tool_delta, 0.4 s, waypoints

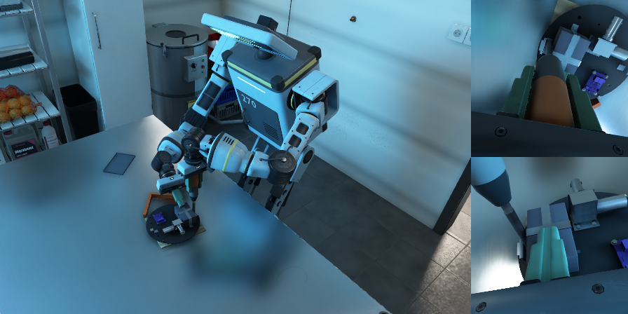R -160 1046 1077, 47 37 -80, -86 -2 -51, 0. L -108 944 1067, -1 100 -2, -78 -2 -63, 34. Base. Camera 1113, 3 60 80, 100 -5 0

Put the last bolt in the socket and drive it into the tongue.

R490500491501494501500 L500501503500500500466 B500500500
